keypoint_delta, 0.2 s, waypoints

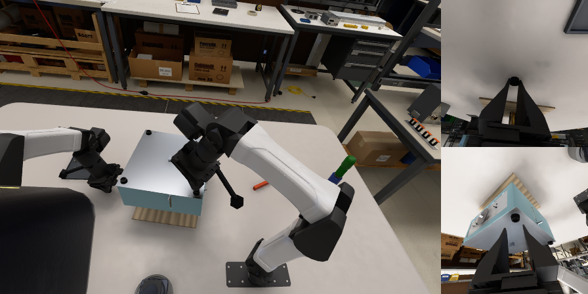R 2 502 347, -32 91 25, -59 1 -81, 32. L -329 721 452, 37 93 -5, 13 1 99, 18. Camera 1497, 9 71 70, 99 -12 0

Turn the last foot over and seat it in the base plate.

R506481496494504489482492487 L500480500499500496501500504
